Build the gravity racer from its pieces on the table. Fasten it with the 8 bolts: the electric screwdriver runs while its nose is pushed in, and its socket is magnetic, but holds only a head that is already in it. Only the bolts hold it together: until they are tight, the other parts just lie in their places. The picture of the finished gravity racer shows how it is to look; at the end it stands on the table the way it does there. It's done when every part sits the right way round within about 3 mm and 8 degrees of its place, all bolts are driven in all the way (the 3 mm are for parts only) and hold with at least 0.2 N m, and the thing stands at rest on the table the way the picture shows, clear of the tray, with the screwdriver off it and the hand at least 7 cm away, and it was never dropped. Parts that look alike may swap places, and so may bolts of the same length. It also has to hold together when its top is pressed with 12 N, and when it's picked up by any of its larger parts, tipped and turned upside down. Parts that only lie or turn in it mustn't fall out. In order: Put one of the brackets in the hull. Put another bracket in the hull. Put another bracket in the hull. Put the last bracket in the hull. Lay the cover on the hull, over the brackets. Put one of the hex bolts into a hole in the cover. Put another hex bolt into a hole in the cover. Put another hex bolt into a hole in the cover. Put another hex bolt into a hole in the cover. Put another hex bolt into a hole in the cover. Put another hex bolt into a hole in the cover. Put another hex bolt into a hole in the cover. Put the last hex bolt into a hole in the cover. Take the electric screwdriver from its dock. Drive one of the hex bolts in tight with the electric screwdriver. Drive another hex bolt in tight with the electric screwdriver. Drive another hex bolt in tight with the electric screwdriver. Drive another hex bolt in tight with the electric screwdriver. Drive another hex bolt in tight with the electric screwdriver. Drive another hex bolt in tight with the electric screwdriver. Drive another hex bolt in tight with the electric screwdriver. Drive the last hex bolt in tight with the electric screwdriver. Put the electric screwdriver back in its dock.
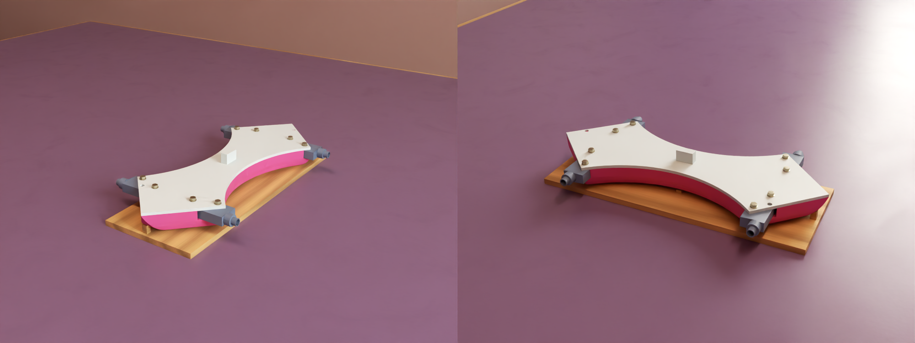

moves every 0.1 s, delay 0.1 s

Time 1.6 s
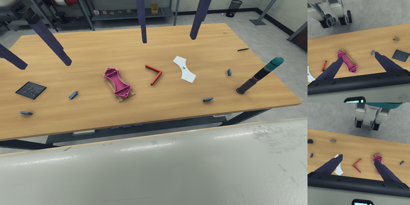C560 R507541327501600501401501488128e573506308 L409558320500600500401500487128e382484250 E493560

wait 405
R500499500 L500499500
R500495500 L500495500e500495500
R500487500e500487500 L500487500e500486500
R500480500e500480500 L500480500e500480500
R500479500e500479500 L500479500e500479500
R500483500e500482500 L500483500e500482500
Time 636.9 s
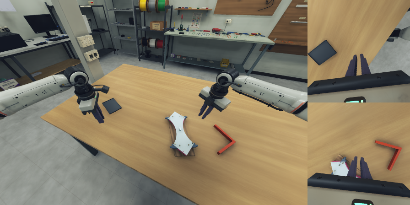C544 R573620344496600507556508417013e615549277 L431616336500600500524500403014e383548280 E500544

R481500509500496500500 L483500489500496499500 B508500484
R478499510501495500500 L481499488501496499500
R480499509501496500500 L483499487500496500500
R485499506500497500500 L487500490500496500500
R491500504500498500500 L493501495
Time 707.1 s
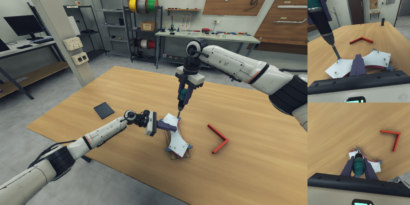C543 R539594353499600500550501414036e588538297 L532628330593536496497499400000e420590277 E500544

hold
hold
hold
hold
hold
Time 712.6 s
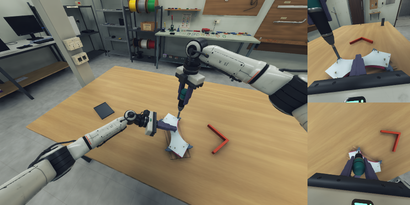C543 R539594353499600500550501414036e588538297 L532628330593536496497499400000e420590277 E500544

hold
hold
hold
hold
hold
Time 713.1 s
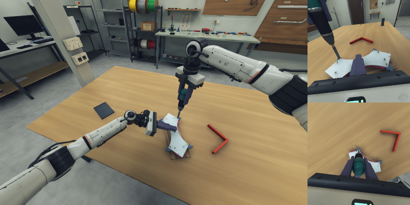C543 R539594353499600500550501414036e588538297 L532628330593536496497499400000e420590277 E500544

hold
hold
hold
hold
hold
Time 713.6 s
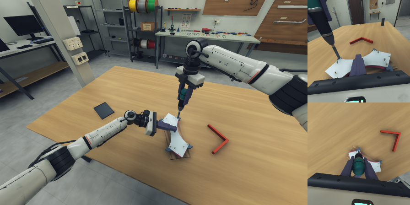C543 R539594353499600500550501414036e588538297 L532628330593536496497499400000e420590277 E500544

hold
hold
hold
hold
hold
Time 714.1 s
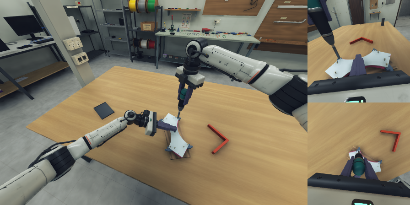C543 R539594353499600500550501414036e588538297 L532628330593536496497499400000e420590277 E500544

hold
hold
hold
hold
hold
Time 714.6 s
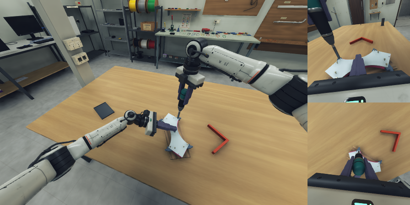C543 R539594353499600500550501414036e588538297 L532628330593536496497499400000e420590277 E500544

hold
hold
hold
hold
hold
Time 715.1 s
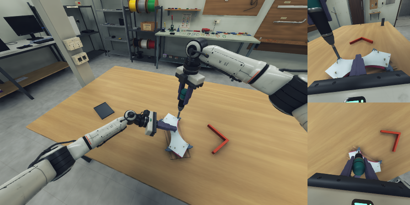C543 R539594353499600500550501414036e588538297 L532628330593536496497499400000e420590277 E500544

hold
hold
hold
hold
hold
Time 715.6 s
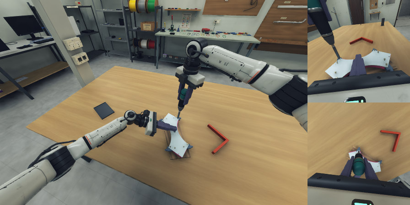C543 R539594353499600500550501414036e588538297 L532628330593536496497499400000e420590277 E500544

hold
hold
hold
hold
hold
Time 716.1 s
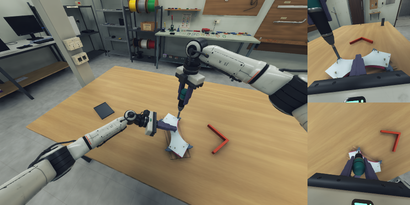C543 R539594353499600500550501414036e588538297 L532628330593536496497499400000e420590277 E500544

hold
hold
hold
hold
hold
